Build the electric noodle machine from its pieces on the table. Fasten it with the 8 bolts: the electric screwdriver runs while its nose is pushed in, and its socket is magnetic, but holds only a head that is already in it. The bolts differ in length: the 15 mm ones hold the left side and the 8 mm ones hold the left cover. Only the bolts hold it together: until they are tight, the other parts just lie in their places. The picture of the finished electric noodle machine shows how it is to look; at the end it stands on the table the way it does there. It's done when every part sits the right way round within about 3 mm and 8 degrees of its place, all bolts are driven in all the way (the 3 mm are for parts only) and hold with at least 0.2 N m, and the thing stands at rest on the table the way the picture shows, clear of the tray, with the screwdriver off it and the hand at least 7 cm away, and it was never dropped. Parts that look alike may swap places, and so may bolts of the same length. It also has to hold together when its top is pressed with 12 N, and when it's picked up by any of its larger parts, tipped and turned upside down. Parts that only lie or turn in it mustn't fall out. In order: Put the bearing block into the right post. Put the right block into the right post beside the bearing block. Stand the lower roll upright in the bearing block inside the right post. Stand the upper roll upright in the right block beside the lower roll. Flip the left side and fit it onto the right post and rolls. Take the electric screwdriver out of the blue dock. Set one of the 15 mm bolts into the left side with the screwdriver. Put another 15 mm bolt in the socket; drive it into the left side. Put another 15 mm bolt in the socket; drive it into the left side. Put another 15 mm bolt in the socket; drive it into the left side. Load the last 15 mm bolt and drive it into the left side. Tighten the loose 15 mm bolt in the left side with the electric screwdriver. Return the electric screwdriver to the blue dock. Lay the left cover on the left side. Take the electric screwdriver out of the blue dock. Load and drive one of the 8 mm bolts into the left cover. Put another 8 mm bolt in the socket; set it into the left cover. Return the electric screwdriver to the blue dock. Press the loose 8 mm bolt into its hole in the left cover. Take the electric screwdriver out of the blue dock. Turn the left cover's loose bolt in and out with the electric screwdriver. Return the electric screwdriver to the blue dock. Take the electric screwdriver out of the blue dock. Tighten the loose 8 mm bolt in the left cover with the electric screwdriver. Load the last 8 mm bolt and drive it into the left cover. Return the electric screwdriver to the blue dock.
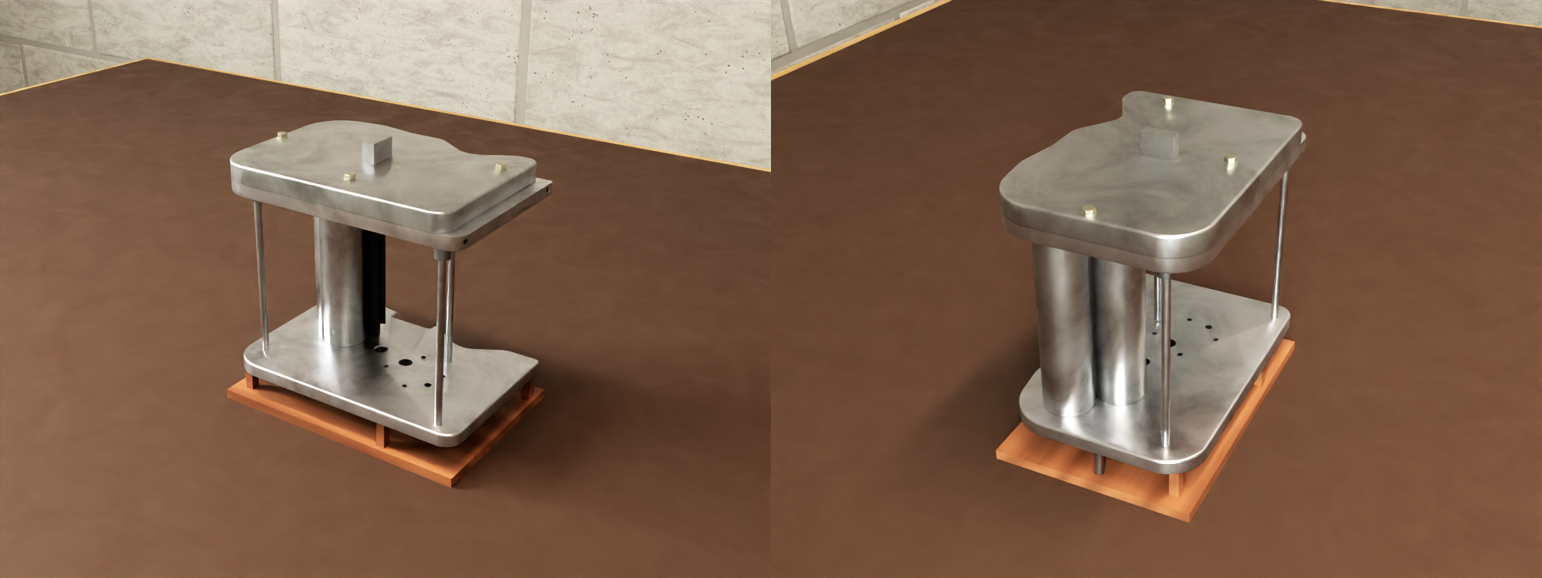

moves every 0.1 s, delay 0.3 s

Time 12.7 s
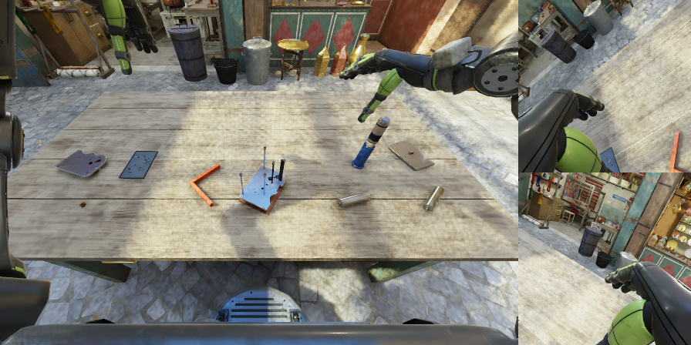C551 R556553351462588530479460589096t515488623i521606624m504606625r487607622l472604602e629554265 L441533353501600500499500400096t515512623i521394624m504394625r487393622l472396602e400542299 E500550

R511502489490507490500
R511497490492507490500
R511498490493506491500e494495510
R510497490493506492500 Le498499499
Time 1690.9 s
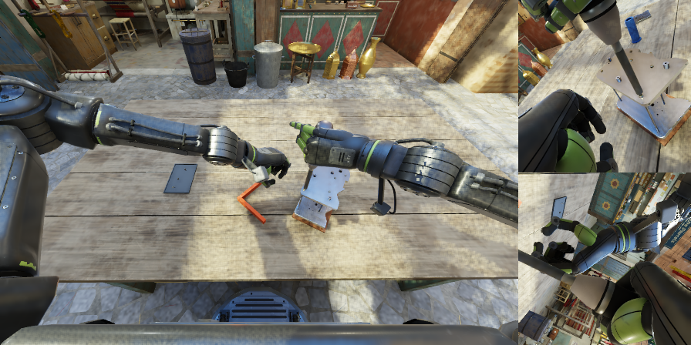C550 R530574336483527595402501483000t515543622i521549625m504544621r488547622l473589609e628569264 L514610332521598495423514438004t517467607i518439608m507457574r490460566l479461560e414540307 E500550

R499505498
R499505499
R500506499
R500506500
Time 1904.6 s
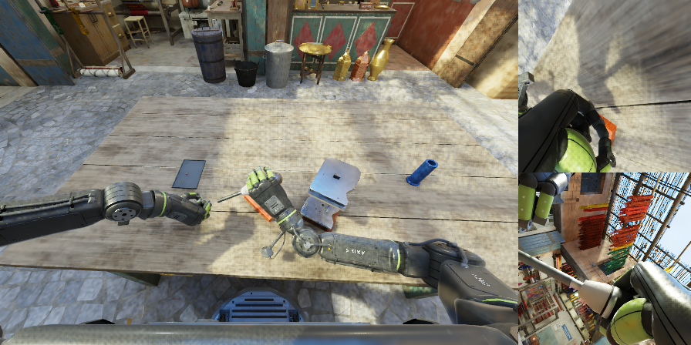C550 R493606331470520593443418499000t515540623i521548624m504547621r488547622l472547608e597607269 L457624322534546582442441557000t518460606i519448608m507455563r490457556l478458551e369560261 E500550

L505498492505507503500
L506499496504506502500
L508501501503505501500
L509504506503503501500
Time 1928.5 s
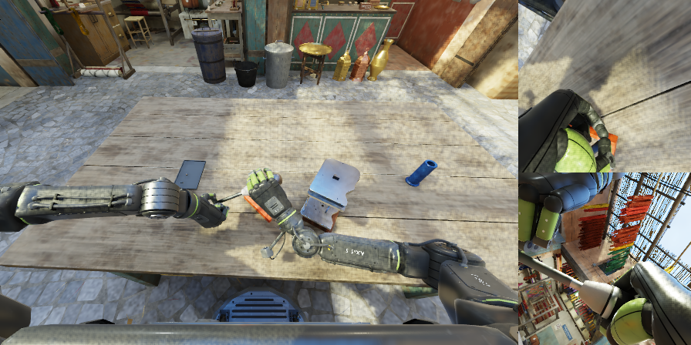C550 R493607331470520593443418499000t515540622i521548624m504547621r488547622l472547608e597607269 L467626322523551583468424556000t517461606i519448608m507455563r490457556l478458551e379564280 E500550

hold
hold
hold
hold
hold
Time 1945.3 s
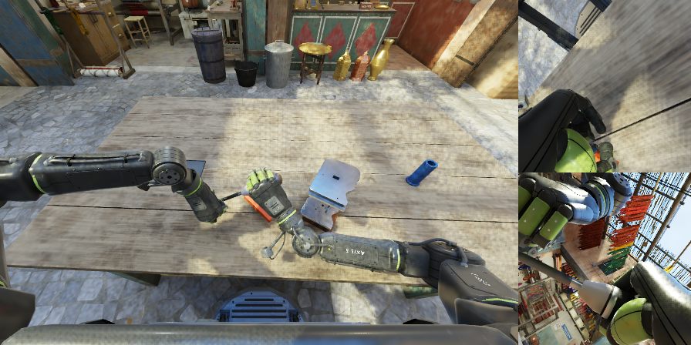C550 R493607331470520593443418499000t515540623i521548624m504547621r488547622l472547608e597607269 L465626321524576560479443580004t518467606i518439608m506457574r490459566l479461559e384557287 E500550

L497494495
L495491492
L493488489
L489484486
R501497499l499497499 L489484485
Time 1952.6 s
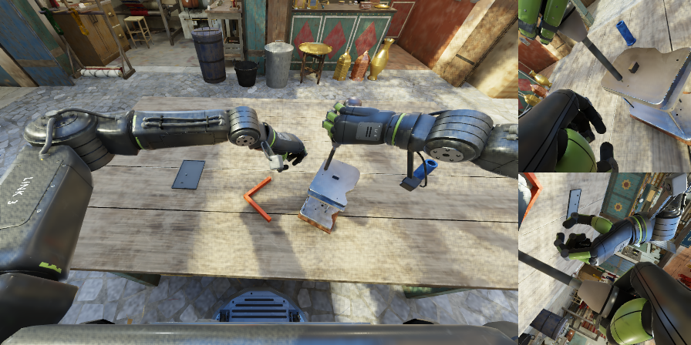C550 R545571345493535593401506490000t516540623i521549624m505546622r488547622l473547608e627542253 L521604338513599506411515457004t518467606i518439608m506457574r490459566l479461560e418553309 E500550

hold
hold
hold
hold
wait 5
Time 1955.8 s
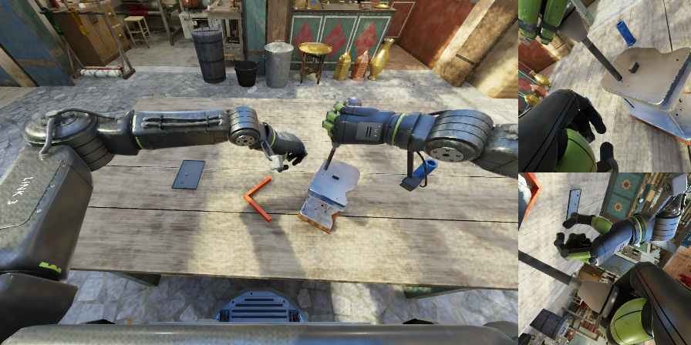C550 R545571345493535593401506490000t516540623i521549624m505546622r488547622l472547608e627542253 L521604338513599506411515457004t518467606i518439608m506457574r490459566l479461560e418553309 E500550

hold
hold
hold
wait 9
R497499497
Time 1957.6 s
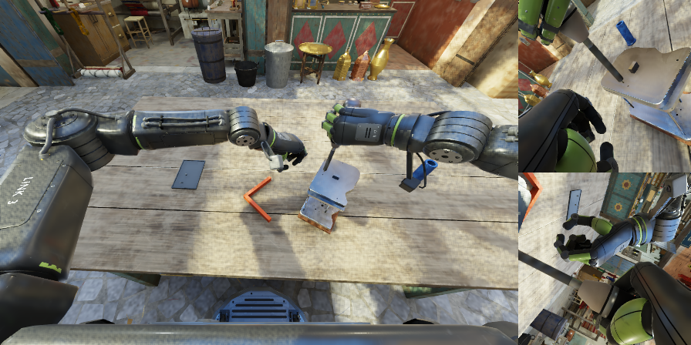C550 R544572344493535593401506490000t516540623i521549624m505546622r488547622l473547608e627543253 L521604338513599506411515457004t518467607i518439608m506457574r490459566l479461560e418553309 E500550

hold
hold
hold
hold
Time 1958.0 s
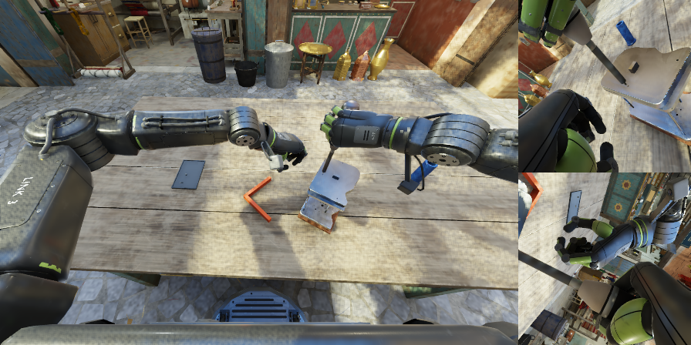C550 R544572344493535593401506490000t516540623i521549624m505546622r488547622l473546608e627543253 L521604338513599506411515457004t518467606i518439608m506457574r490459566l479461560e418553309 E500550

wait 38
R498499498
R498499498499500500500
hold
hold
Ri497481490
hold
hold
hold
hold
hold
Rl499498499
hold
hold
hold
hold
hold
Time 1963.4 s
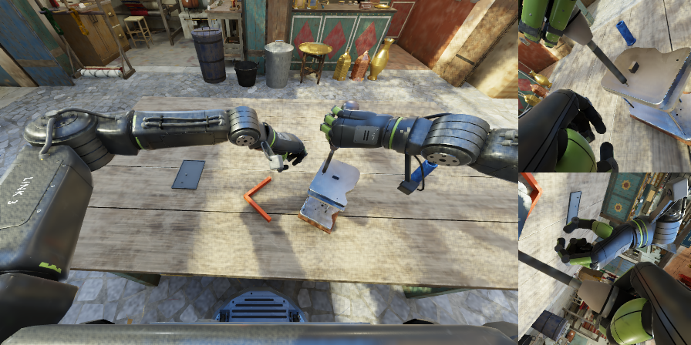C550 R544572343493536593401506490000t516540623i522548624m505546622r488547622l473546607e627543253 L521604338513599506411515457004t518467606i518439608m506457574r490459566l479461560e418553309 E500550

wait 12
R498500499 L499501499
R498503499 L499504499
R498504499 L499505499
R498502498
hold
hold
hold
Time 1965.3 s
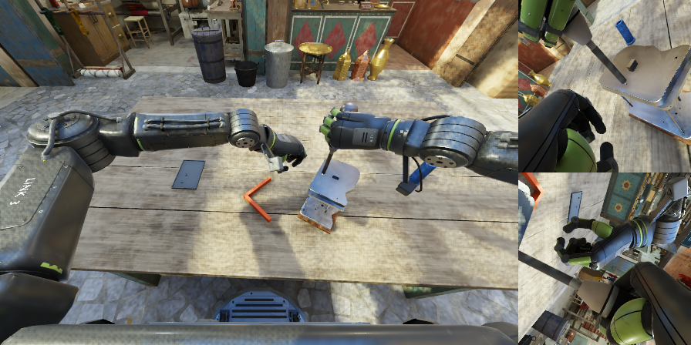C550 R544574344493536593401506490000t516540623i522548624m505546622r488547622l473546607e627543254 L521605338513599506411514457004t518467607i518439608m506457574r490459566l479461560e418554309 E500550

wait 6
R499499499
hold
R499500499
R499500499
hold
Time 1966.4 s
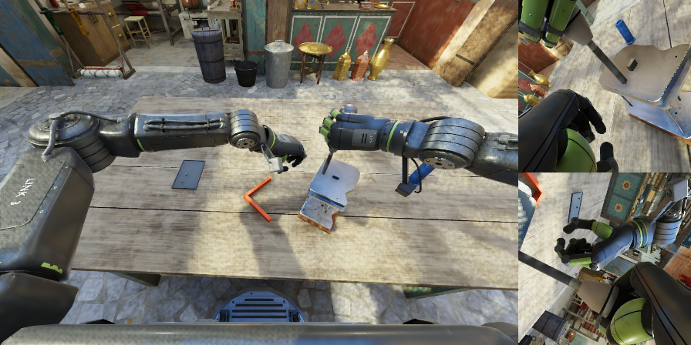C550 R543574343492536593401506490000t516540623i522548624m505546622r488547622l473546607e627544254 L521606338513599506411515457004t518467607i518439608m506457574r490459566l479461560e418555309 E500550

Rt505524490
hold
hold
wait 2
Rl498498500
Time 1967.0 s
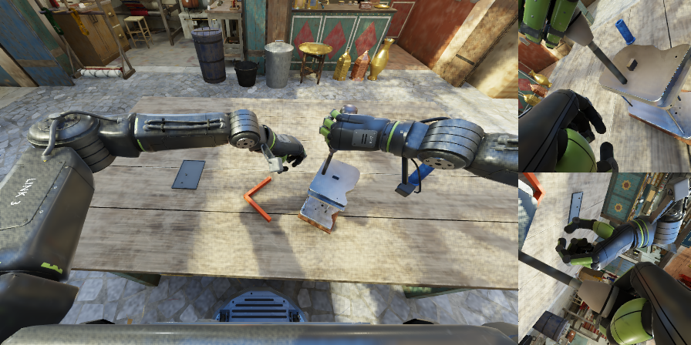C550 R544574344493536593401506490000t516540623i522548624m505546622r488547622l472547608e627544254 L521606338513599506411515457004t518467606i518439608m506457574r490459566l479461560e418555309 E500550

hold
R498499498
R497500496
R496500495
R497500495
R498500498
R502500502
R506500504
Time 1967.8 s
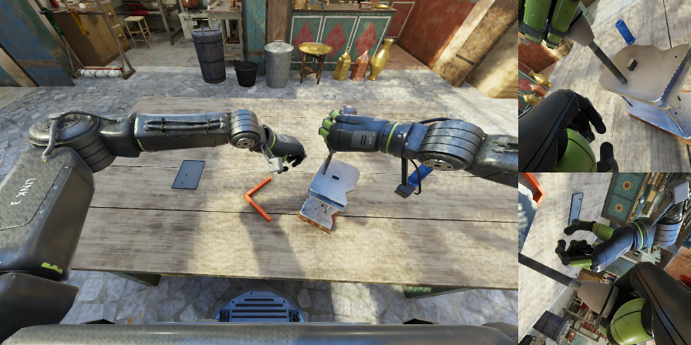C550 R543574343493536593401506490000t515540623i522548624m505546622r488547622l472547608e627544254 L521606338513599506411515457004t518467606i518439608m506457574r490459566l479461560e418555309 E500550

R505499503l499497499
R501500501
R494500499i497481490l499498499
R490500498
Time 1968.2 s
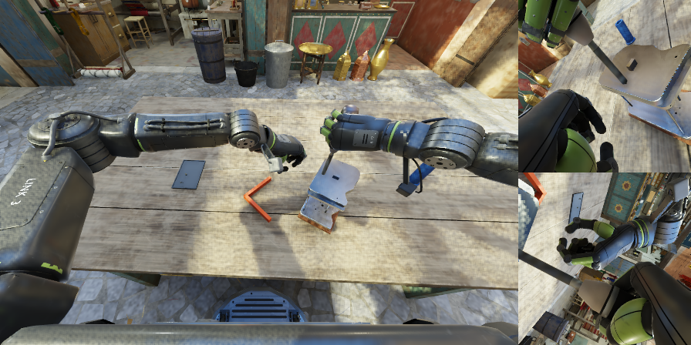C550 R545574344492536593401506490000t516540623i522548624m505546622r488547622l472547608e628544253 L521606338513599506411515457004t518467607i518439608m506457574r490459566l479461560e419555309 E500550

R491499498
R496499498
R503499495
R507499492
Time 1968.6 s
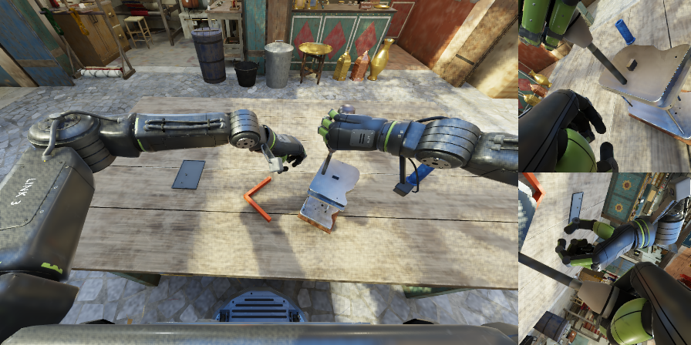C550 R543575344493537593401506490000t515540623i521548624m505546622r488547622l473547608e627544255 L521606339513599506411514457004t518467606i518439608m506457574r490459566l479461560e419555309 E500550

R506499494
R502499498
R497500505
R494501510
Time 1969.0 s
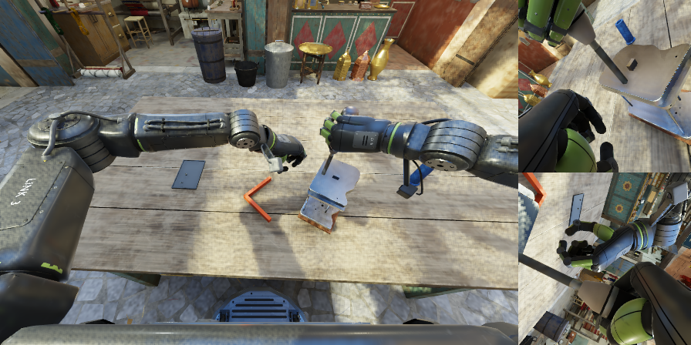C550 R544574342493536593401506490000t515540623i521548624m505546622r488547622l473546607e628544253 L521606338513599506411515457004t518467606i518439608m506457574r490459566l479461560e419555309 E500550

hold
hold
R499499496
R500500493
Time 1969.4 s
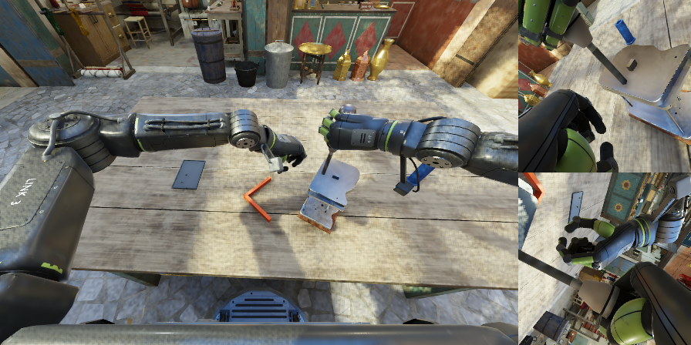C550 R543575345493537593401506490000t515540623i521548624m505546622r488547622l473546608e627544255 L521606339513599506411515457004t518467607i518439608m506457574r490459566l479461560e419555309 E500550

Rl498498500
hold
hold
hold
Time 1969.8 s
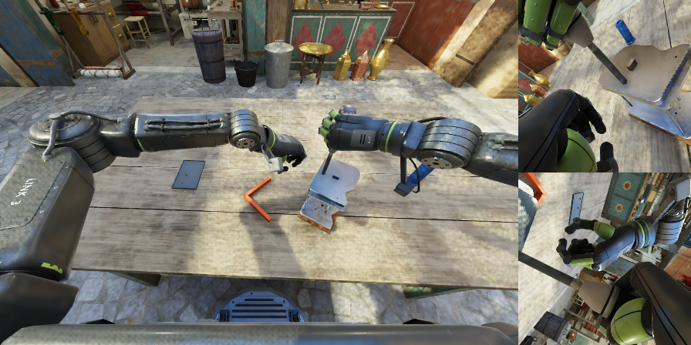C550 R543575344493536593401506490000t515540623i521548624m505546622r488547622l473546608e627544254 L521606338513599506411515457004t518467606i518439608m506457574r490459566l479461560e419555309 E500550

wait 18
Rl499497499
hold
hold
hold
hold
hold
hold
hold
Rt506525490
hold
hold
Rt506525489
hold
Rl498498499
hold
hold
hold
hold
hold
hold
hold
hold
hold
hold
hold
hold
hold
hold
Rt507524490
hold
Rt507524489
hold
hold
hold
hold
hold
hold
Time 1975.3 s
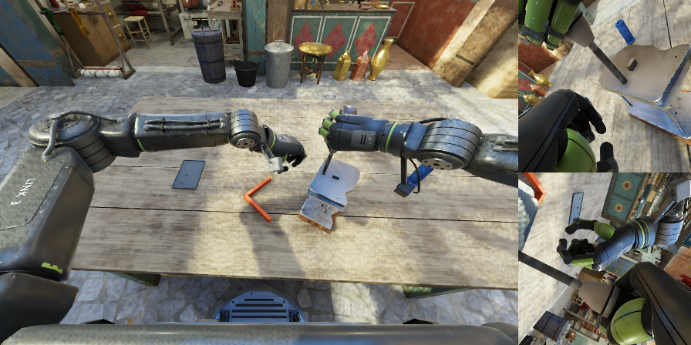C550 R544575344493536593401506490000t515540623i521548624m505546622r488547622l472547607e627544254 L521606339513599506411515457004t518467607i518439608m506457574r490459566l479461560e419555309 E500550

hold
hold
hold
Rt506524490
hold
hold
hold
hold
hold
hold
Rl497498500
hold
hold
Rl498497499
hold
hold
hold
hold
Rl498498499
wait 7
Rl499498500
hold
hold
hold
Rl499498499
hold
hold
Lt500495500i501505500
R499502498
R499503498 Li500505500
Li500505500
R499502499l498499500 Li500505500
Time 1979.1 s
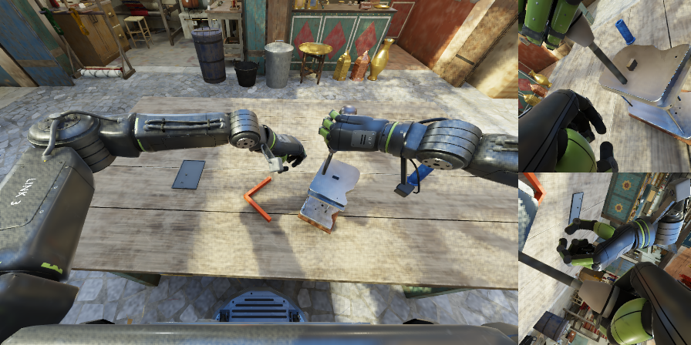C550 R543575344493536593401506490000t515540623i521548624m505546622r488547622l473547607e628544254 L521606339513599506411515457000t518464607i519443608m506457574r490459566l479461560e419555309 E500550

Lt500499500
R500503499 Lt500497500
R501502498 Lt500496500
R501502498 Lt500495500
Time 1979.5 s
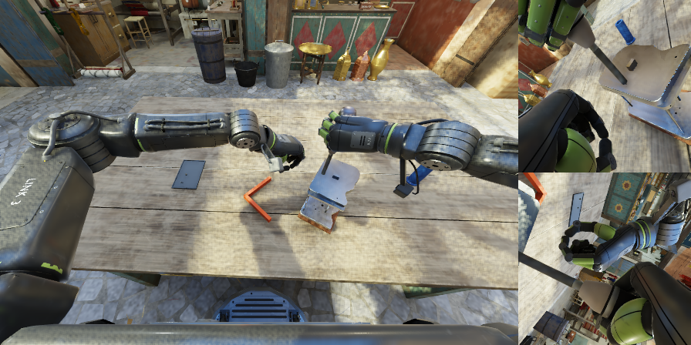C550 R543575344492536593401506490000t515540623i521548624m505546622r488547622l472547607e628544254 L521606339513599506411515457000t518462607i519447608m506457574r490459566l479461560e419555309 E500550

Lt500498498i501503498m500500499l500500499
Lt500496497i501506497m500500497r500500497l500500497
hold
Lm500500497r500500497l501500497
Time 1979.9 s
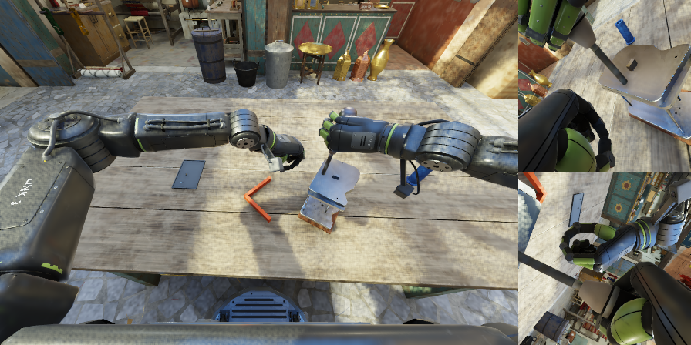C550 R544576343492536593401506490000t515540623i521548624m505546622r488547622l472547607e628544254 L521606339513599506411515457000t518459607i519447609m506457574r490459566l479461560e419555309 E500550

R499502499 Li501505497m500500497r500500497l501499498
Rl499498500 Lm500500497r500500497l501499498
Lm500500497r500500497l500500498
Lm500500497r500500497l500500498
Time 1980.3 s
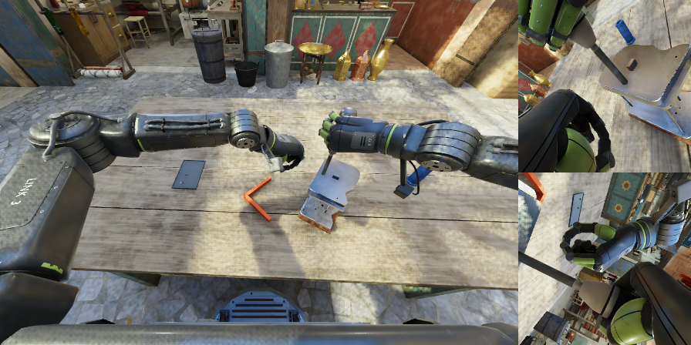C550 R544576343492536593401506490000t515540623i521548624m505546622r488547622l472547607e628545254 L521606339513599506411515457000t517460606i519449608m507457571r490459563l479461556e419555309 E500550

Rl499497499 Lm500500497l500500498
R500501499 Lm500500497r500499497l500500498
Lm500500497l500499498
Lm500499498
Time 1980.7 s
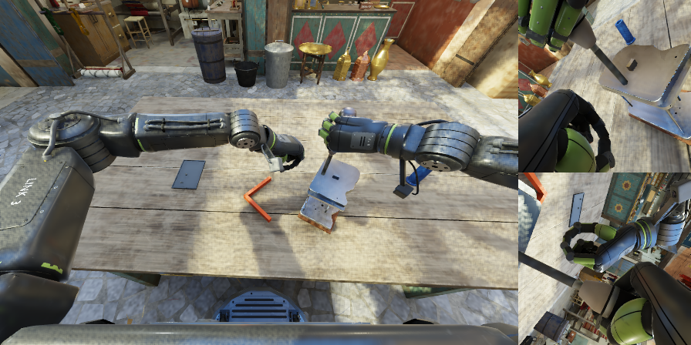C550 R544576344492536593401506490000t515540623i521548624m505546622r488547622l472547608e628545254 L521606339513599506411515457000t517460606i519449608m507457567r490459559l479460554e419555309 E500550

Lm500499498r499499499l500499499
R499502499 Lm500499499l500499499
Ri498481490 Lr499499499
R499502498499500499500 L497499500500499500500i501504498r500499500
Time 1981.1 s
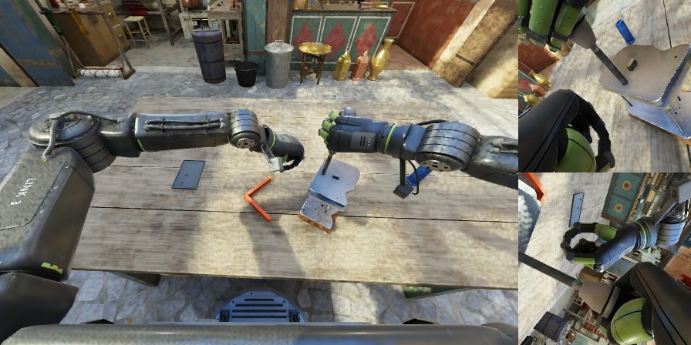C550 R544576344492536593401506490000t515540623i521548624m505546622r488547622l472547608e628544254 L521606339513599506411515457000t517460606i519449608m507456564r490459557l479459551e419555309 E500550

L492501501500497500500t501500499i500499499m500501503r500500503l501501503
R500501498499500500500 L484503501500495500500t500505500i499493500m500501507r500501504
R500501498499500500500i498480490l498498500 L475507502500493501500t500508501i498490500m500503509r500502508l501502507
R500502498499500500500 L466511504499490501500t500506500m500500505r500501504l500501504
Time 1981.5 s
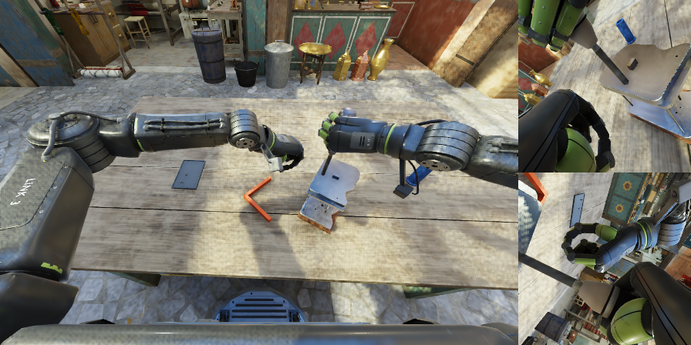C550 R544576344493537593401506490000t515540623i521548624m505546622r488547622l472547608e627544254 L520606339513599506411514456000t517460606i519449608m507455563r490458556l478458551e418555309 E500550

L458514506498488501500m500500502
R500503498498500499500t507525489i498479489l499501501 L454515507499487502500i500499500m500500502r500500502l500500502
Rl501501501 L454515507499486502500m499500502l500501502e471504484
R500502497498500500500t506525489i498479488e500497500 L455515507499486501500m499500502l500500502
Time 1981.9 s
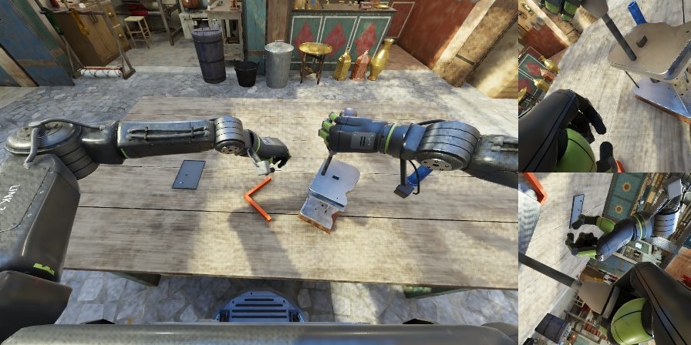C550 R543576343492537592401506489000t515540623i521548624m505546622r488547622l472547608e628544254 L509610341511599507417513446003t517466606i518439608m507457571r490459563l479460557e411557306 E500550

R500502496498501500500 L456515508499486501500m500499501r500500502l500500501
L456515509499486502500m500499501l500500501
R499504497498500500500 L455518507498485502500m500499501
Ri498480489l498500500 L454514506498485502500
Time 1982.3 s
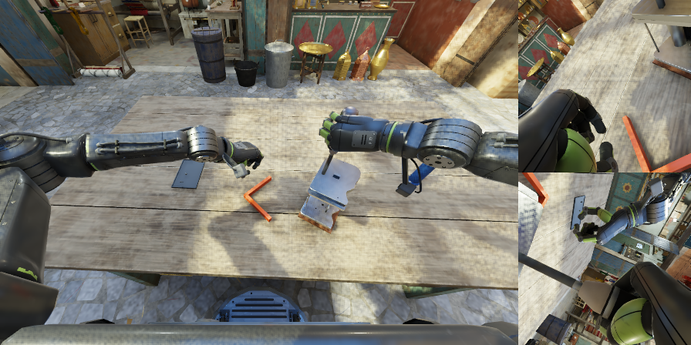C550 R544575343492538592401506489000t515540623i520548624m505546622r488547622l472548609e628543254 L489615344508599507430511430004t518467606i518439608m506457573r490459565l479461559e398558299 E500550

Rt508526489 L455512504498486501500
Rl499500500 L455513504499486501500
R500503497t507526489l502500500 L455514505499486501500
L455515506498486501500
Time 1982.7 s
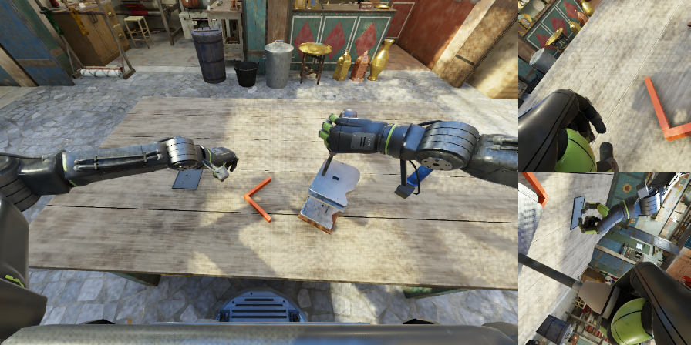C550 R544577343492539592401506489000t515540623i521547624m505546622r488547622l471548609e628544254 L470624348505600505446507416004t518467606i518439608m506456574r490459566l479461560e389562291 E500550

L454514507498486501500e488500485
L453513507498486501500
R500503497 L452513508498486501500
L454515508498486501500
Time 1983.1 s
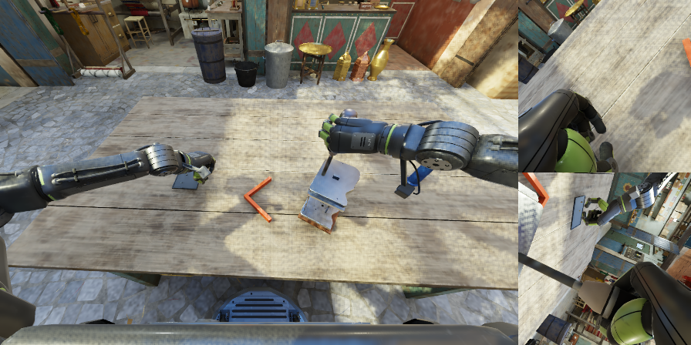C550 R544577343492539592401506489000t515540623i521547624m505546622r488547622l472548609e628544254 L450630350503600503465504406004t518467606i518439608m506456574r490459566l479461560e381564283 E500550

L460513507499488501500
L469510505499490501500
Ri498481490l499500500 L478506504500493501500
L487503502500496500500
